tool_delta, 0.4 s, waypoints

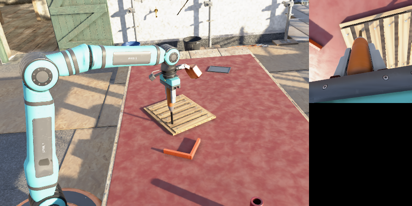R 25 670 1209, 0 100 -1, -49 1 87, 34. Base. Camera 832, -4 49 87, 100 8 0

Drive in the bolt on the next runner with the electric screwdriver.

R501500506501499500490 B500500500
